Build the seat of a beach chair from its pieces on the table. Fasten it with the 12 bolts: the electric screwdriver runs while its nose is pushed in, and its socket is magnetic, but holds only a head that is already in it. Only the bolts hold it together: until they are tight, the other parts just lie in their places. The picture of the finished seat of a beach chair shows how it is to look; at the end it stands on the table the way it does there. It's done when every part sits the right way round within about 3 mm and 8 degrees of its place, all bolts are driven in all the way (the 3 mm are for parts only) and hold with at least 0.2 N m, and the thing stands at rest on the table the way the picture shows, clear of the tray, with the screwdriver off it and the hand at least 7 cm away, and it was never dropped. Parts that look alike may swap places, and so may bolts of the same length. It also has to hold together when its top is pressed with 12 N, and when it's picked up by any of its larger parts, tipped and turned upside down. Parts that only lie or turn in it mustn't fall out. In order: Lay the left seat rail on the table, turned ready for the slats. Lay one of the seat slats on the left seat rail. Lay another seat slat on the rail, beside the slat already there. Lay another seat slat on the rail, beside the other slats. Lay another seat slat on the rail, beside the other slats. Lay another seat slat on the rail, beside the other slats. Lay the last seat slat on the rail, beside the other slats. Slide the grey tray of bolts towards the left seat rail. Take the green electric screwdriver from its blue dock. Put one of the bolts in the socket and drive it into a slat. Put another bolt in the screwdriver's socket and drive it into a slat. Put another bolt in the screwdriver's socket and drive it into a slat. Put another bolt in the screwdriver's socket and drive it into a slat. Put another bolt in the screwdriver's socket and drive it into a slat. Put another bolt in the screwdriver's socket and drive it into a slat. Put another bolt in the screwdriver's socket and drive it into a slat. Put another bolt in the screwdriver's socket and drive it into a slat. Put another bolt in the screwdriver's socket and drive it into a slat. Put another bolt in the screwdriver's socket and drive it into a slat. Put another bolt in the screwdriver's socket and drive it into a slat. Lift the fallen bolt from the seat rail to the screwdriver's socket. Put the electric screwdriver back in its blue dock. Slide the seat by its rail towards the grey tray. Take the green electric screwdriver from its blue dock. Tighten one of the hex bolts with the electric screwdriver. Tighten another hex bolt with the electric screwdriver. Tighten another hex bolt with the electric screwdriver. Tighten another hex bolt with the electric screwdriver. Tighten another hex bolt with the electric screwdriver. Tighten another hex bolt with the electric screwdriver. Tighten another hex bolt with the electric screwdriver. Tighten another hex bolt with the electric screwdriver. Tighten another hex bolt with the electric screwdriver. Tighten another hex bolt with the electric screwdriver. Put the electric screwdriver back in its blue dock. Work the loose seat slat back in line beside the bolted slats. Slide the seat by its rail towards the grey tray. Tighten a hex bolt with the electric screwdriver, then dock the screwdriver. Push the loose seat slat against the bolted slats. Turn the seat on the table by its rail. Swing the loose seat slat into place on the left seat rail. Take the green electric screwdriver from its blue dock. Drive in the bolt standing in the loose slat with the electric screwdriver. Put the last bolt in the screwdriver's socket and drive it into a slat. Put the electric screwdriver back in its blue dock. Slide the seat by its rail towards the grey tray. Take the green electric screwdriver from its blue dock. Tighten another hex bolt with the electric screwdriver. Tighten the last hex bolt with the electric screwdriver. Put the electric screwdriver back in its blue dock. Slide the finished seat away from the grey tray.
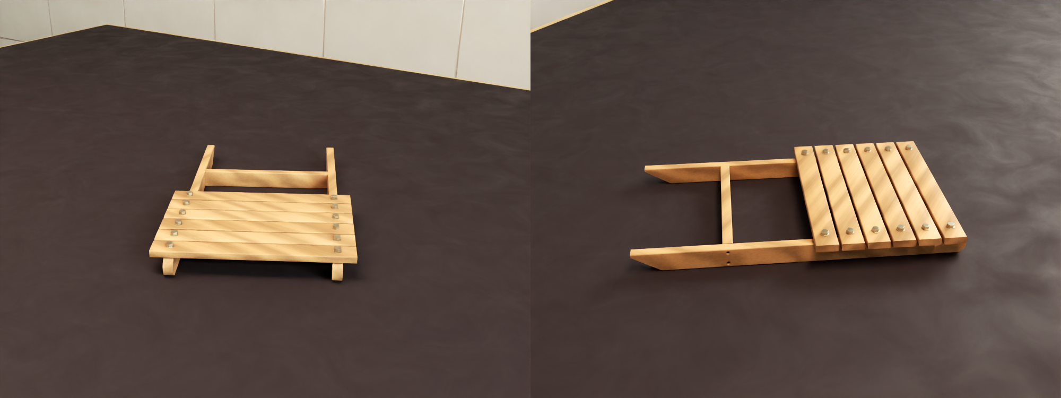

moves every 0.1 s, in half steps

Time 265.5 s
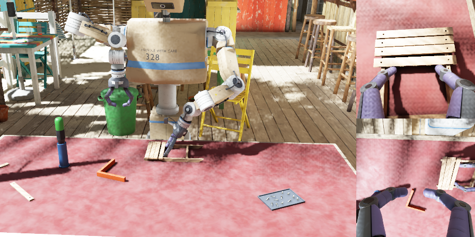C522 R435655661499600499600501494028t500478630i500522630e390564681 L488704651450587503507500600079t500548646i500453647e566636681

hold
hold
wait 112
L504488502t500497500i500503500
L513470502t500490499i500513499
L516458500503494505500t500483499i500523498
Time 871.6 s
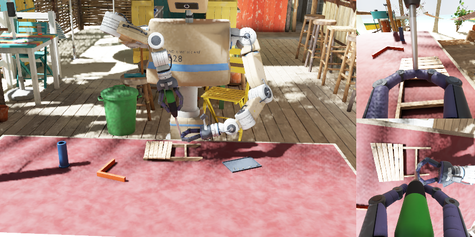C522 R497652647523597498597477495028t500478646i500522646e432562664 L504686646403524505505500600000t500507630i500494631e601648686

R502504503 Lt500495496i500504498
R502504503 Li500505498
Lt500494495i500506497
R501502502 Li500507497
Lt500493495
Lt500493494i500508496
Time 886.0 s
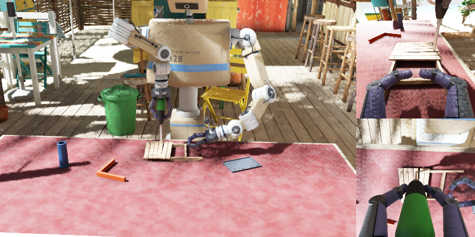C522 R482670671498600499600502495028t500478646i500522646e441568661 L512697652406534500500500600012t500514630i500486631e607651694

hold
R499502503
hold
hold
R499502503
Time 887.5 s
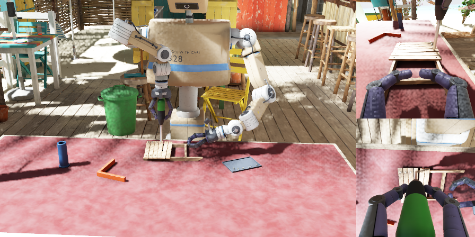C522 R482670671498600499600502495028t500478645i500522646e441569661 L512697652406534500500500600012t500514630i500486631e607651694

R499498503
hold
R498496504
hold
hold
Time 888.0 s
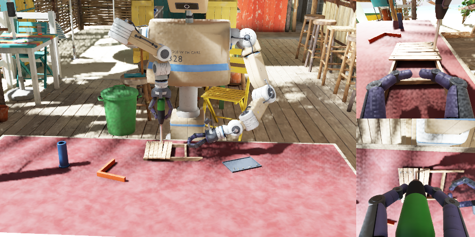C522 R482670671498600499600502495028t500478645i500522646e441568661 L512697652406534500500500600012t500514630i500486631e607651694

R499498503
hold
hold
hold
hold
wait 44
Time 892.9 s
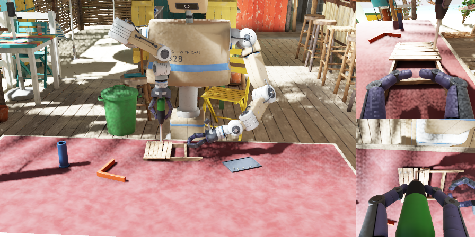C522 R482670671498600499600502495028t500478646i500522646e441568661 L512697652406534500500500600012t500514630i500486631e607651694

hold
R499500503
R499502503t500524490i500465483
R499504503t500510497i500484495
R498504501t500499500i500501500
Rt500497500i500502500
R497502502499500498500t500496500i500504500
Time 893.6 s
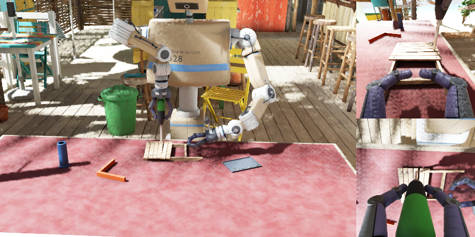C522 R482670670498600499600502495033t500475646i500525647e441569661 L512697652406534500500500600012t500514630i500486631e607651694

Rt500497500
Rt500498500
R497500502i500502500
Rt500499500
hold
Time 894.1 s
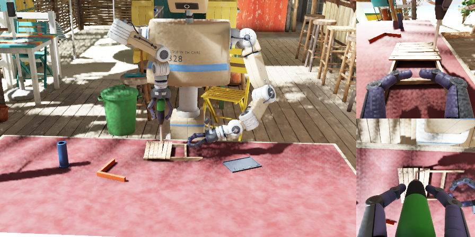C522 R481670671499600499600501495040t500472646i500528647e440569661 L512697652406534500500500600012t500514630i500486631e607651694

hold
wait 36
R497498499
R499496498
hold
R498500501
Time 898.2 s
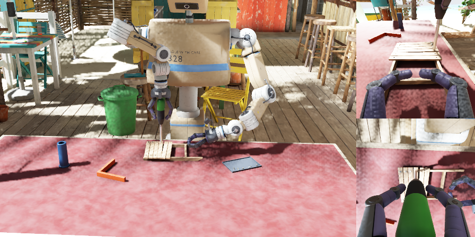C522 R481670670499600499600501495040t500472646i500528647e440569661 L512697652406534500500500600012t500514630i500486631e607651694

hold
hold
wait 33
Rt500502500i500498500
Rt500504500i500495500
Rt500504500
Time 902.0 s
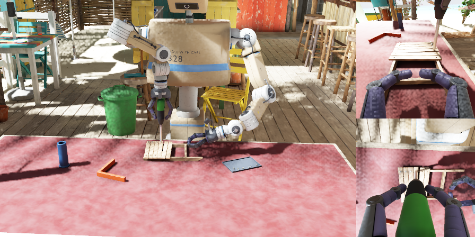C522 R481670670499600499600501495035t500474646i500526647e440569661 L512697652406534500500500600012t500514630i500486631e607651694

Rt500504500i500495500
Rt500504500i500499500
Rt500507498i500488496
Rt500517493i500473489
Rt500526488i500461480
Rt500526488i500461480
Rt500526488i500461480
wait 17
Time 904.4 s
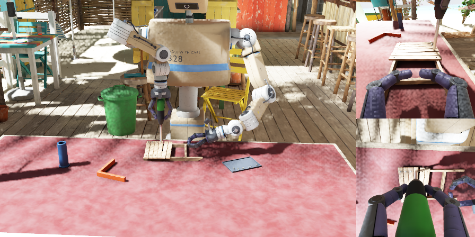C522 R481670670499600499600501495028t500478645i500523646e440569661 L512697652406534500500500600012t500514630i500486631e607651694

hold
hold
hold
hold
hold
hold
hold
hold
Rt500526488
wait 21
R499498503 L501496502
R499496503 L508482498499500498500
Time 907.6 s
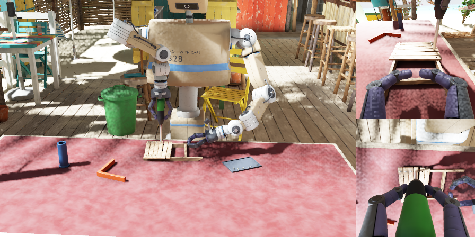C522 R481670670499600499600501495028t500478645i500523646e440569661 L512697652406534500500500600012t500514630i500486631e607651694

R498496501502500499500 L517466493496502498500
R488496491508500491500e456500504 L522462490485506497500
R476498479518500480500 L524466489471512494500
R467502471526500473500 L529470486451520487500t500499500i500501500
R465506467528500472500 L536472482434530482500
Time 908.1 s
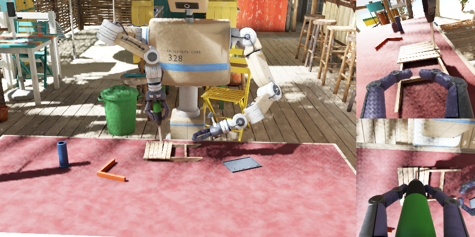C522 R477671666510599511599490494028t500478645i500523646e425571663 L518689649408540500509521597012t500514630i500486631e614647692

R466510469528500472500 L543476478423538480500
R467512471526500473500 L547480473417546476500
R477506481517500481500 L547486473417552476500
R489496493 L543488475417554476500
R498486501 L543490478419558475500t500499500i500501500
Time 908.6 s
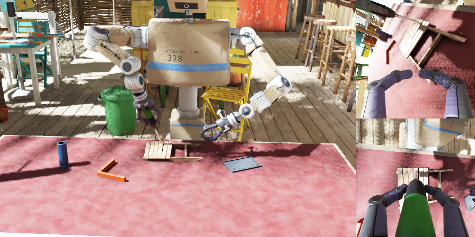C522 R471673660529592528596473491028t500478645i500523646e412578667 L530686642418558500551572548010t500513630i500487630e622636684

R502478503 L539492480423562475500
R503462501497500502500 L538494478425568474500
R505446497492500502500 L538494478428570475500
R526430489483502503500 L536494479430574476500
R548420479477504504500e529440502 L535494480435576475500
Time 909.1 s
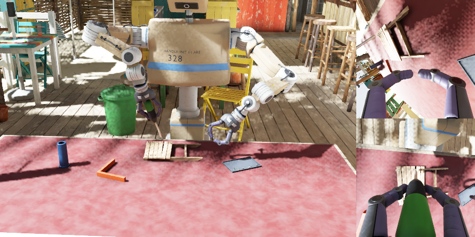C522 R473662659527594522596474492028t500478645i500523646e412571668 L540685636434575501568561460008t500513630i500488630e625624675

R565422472472504504500 L535494480439578475500
R572430468471504505500 L536494482441582474500t500499500i500501500
R568444470474504503500 L536496482444586475500t500498499i500503499
R557454474480502502500 L533498481449586476500t500496498i500506497
R544464479487502501500 L532500479453588474500t500499500i500500501
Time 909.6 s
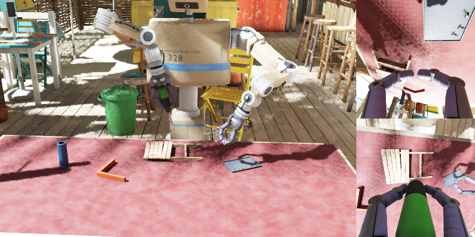C522 R490647650524597500597476495028t500478645i500523646e425558667 L550685631452588501522513403004t500511629i500490630e622614667

R530474485491502501500 L532502479457590474500t500501501i500499501
R517484493 L535502480462592474500t500501501
L536504479464594474500
L536508479469596474500
L539514480473596474500
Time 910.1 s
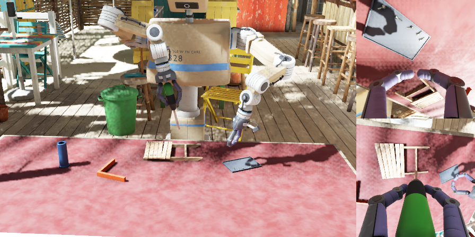C522 R495644647523597496597476495028t500478645i500523646e429556667 L561688625474596501442485420005t500511630i500490630e616605660

L539520480479598475500
L538526478483598475500
L533532481489590476500
L527536487492578479500
L522534490495562484500
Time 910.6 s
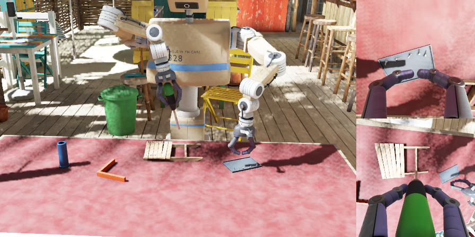C522 R495644647523597496597476495028t500478645i500523646e429556667 L571696619495600501401495491005t500511630i500490630e605602655

L515530494496540489500
L511528496497522495500
L511526498
L506518499
hold
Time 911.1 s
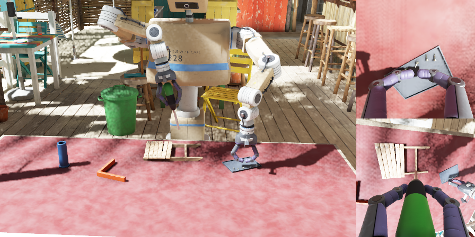C522 R495644648524597496597476495028t500478645i500523646e429556667 L575704617500600500401500511005t500511630i500490630e601605655

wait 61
Rt500527488
hold
hold
hold
hold
hold
hold
hold
hold
hold
hold
hold
hold
hold
hold
hold
hold
hold
hold
hold
hold
hold
hold
hold
hold
hold
hold
hold
hold
hold
hold
hold
hold
hold
hold
hold
L499498503
L499508503
L498518504
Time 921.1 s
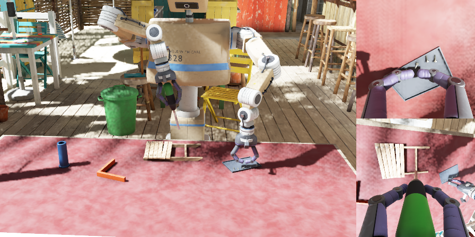C522 R495644648524597496597476495028t500478645i500523646e429556667 L574704617500600500401500510005t500511630i500490630e600606655

L498520504
L497516502
L499508503
L499500503
hold
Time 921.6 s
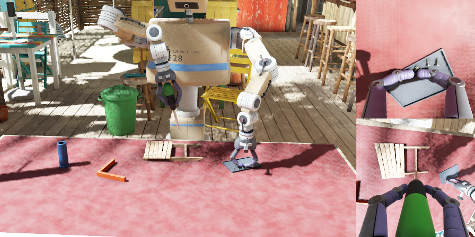C522 R495644648524597496597476495028t500478645i500523646e429556667 L574709617500600500401500510005t500511630i500490630e598608655

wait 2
L500498504
L500502504
L502504503
L502504503
L500502504
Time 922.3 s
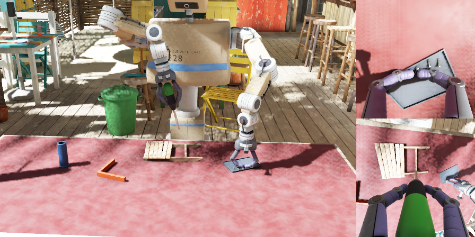C522 R495644648524597496597476495028t500478645i500523646e429556667 L574710617500600500401500510005t500511630i500490630e598609655

L499504505
hold
L499502503
hold
Li500499502
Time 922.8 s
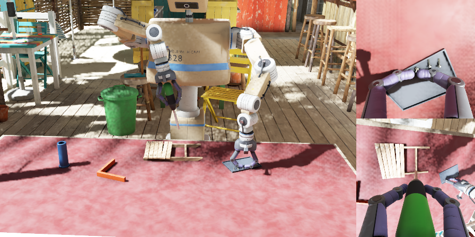C522 R494644648524597496597476495028t500478645i500523646e429556667 L574711617500600500401500510004t500511630i500490629e597609655

hold
L499500503t500495500i500503501
hold
Li500504501
L499498503500500500500t500497500i500504501
Lt500498498i500504498
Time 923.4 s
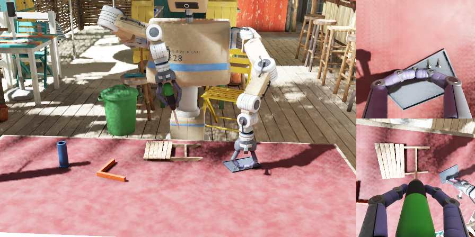C522 R495644648524597496597476495028t500478645i500523646e429556667 L574710617500600500401500510000t500507630i500493631e597609655

Lt500497497i500505496
Lt500495497i500507496
Li500508496
Lt500494497
Lt500494496i500510495
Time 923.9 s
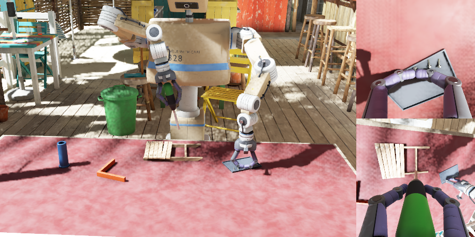C522 R494644648524597496597476495028t500478645i500523646e429556667 L574710617500600500401500510000t500506630i500493630e597609655

Ri500462481 Li500510494
Lt500493495i500511493
Li500512493
Lt500492495
Lt500491494i500513492
L498494504i500514491
L496472505i500515491
L492452507501496502500t500491493i500516490e514466492
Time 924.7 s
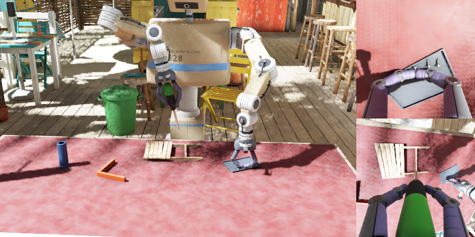C522 R495644647524597496597476495028t500478645i500523646e429556667 L574709617500600500401500510000t500506630i500493630e598608655

L487448510500482504500t500490493i500516489
L484456512502464511500i500517488
L477456513505442516500t500489492
L472454516509426520500
L467452519514412524500
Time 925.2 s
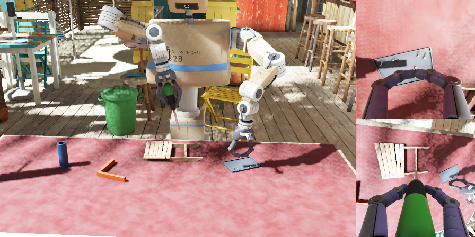C522 R495644648524597496597476495028t500478645i500523646e429556667 L568697620490599501405490471000t500506630i500493630e607603656

L465456520518404527500
L464464521524402525500
L461470520529402527500
L462478522534404527500
L461482525538404526500
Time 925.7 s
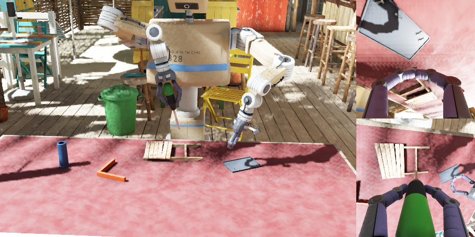C522 R495644648524597496597476495028t500478645i500523646e429556667 L558688624465594502465489407000t500506630i500493630e617608661

L460486523543408526500
L461488520548410528500
L461492520552412526500
L461496525556416525500
L460496523561418525500
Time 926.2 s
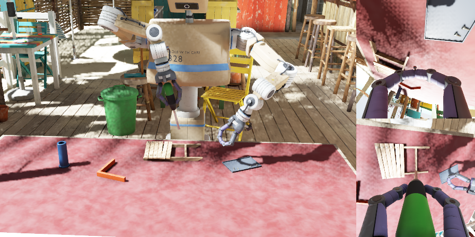C522 R495644648524597496597476495028t500478645i500523646e429556667 L547686629443582503541532415000t500506630i500493630e621618668

L460494523565420525500t500490493
L459494521570424524500
L459498521572428525500
L458500524577430525500i500517487
L458500524579436524500
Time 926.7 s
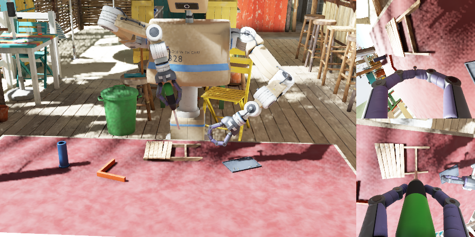C522 R495644648524597496597476495028t500478645i500523646e429556667 L536685634424565504564576490000t500506630i500493630e621629675

L457498525583440524500
L457496525585444523500
L454496529588448525500
L452498528589452522500
L446502527591458521500
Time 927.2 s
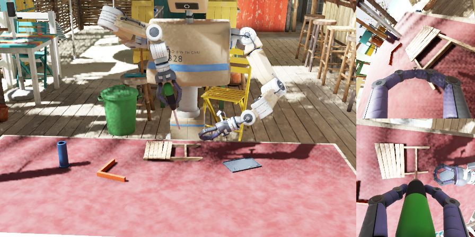C522 R495644648523597496597476495028t500478645i500523646e429556667 L524684640410543505532559575000t500506630i500493630e614641683

L443504526588464521500
L444502523578470519500
L448500518562480515500
L452502514541488511500
L456502507524492505500
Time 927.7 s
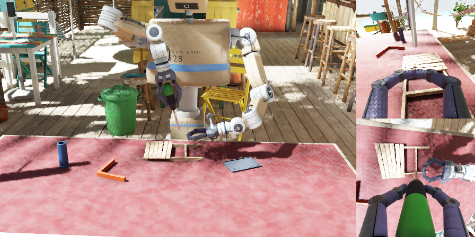C522 R495644648524597496597476495028t500478645i500523646e429556667 L510685645403525505506504600000t500506630i500493630e602648687

L464504505
L468504505
L480502505500500500500i500518487
Rt500527487
hold
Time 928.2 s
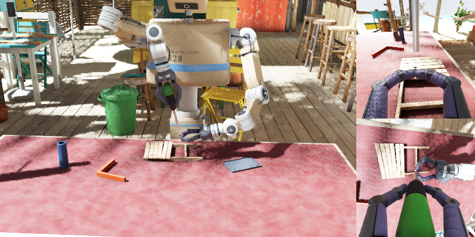C522 R494644648524597496597476495028t500478645i500523646e429556667 L504687646403524505505500600000t500506630i500493630e597649687

L501496502
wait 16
R500504500
R503516498e509508492
R505522497
R504520500
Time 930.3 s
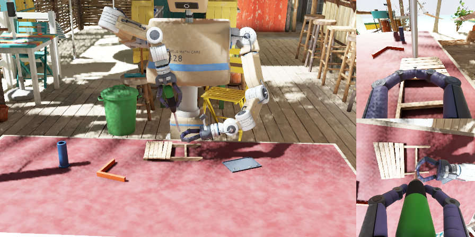C522 R495647647523597496597476495028t500478645i500523646e431558666 L504687646403524505505500600000t500506630i500493630e597649687

R503512501
hold
Li500518486
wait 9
R500498504
R502500503 Lt500490494
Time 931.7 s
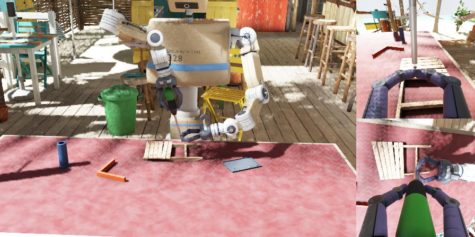C522 R496649647524597496597476495028t500478645i500523646e431559665 L504687646403525505505500600000t500506630i500493630e597649687

R502504503
R501504502
R501502502
R501500502
R499500503
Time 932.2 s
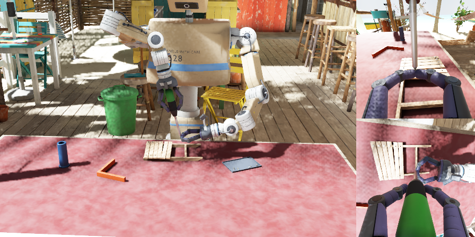C522 R496651647523597496597476495028t500478645i500523646e432560664 L504687646403525505505500600000t500506630i500493630e597649687

R499500503 L499494503
R500502504
R502502503
R501504502
R501504502
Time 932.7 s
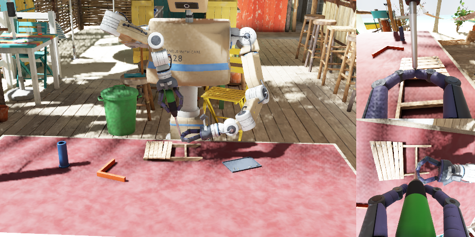C522 R496652646524597496597476495028t500478645i500523646e432561664 L504687646403525505505500600000t500506630i500493631e597649687

R502506503
R502506503
R502506503
hold
R501504502
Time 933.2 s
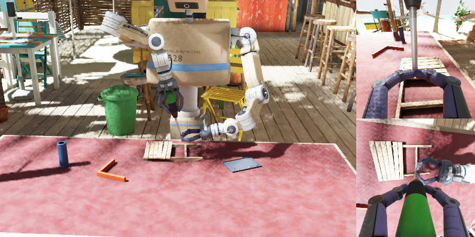C522 R497653647523597496597476495028t500478645i500523646e432562664 L504687646403525505505500600000t500506630i500493631e597649687

R501504502 L499496503
Lt500493495i500515488
Lt500494497i500514490
R499500503 L498494501t500496497i500512491
R499496503 Lt500496498i500511492
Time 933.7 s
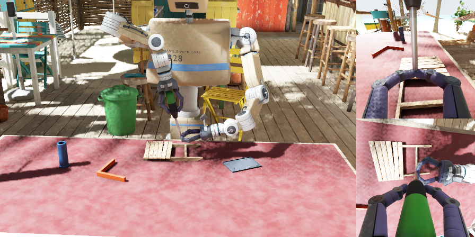C522 R497653647524597496597476495028t500478645i500523646e432562664 L504687646403524505505500600000t500506630i500493631e597649687

R499494503
R499494503 Lt500495497i500512491
R499494503 Li500513490
Lt500494497
Lt500493496i500514489
Li500515489
Li500516488
Lt500492495i500516487
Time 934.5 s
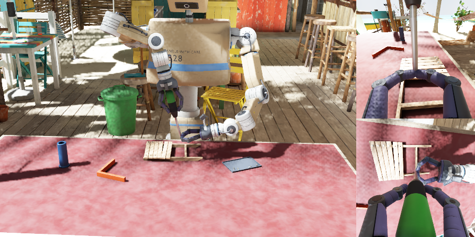C522 R496652647524597496597476495028t500478645i500523646e432561664 L504687646403524505505500600000t500506630i500493630e597649687

Li500517487
R499496503 Lt500494496i500513491
R499494503 Lt500498499i500504498
Lt500501500i500499500
R498492504 Lt500504500i500496500
R494492501 Lt500506500i500494500
R475488496500500504500 Lt500508500i500493500
R454490485500500512500 L504496502
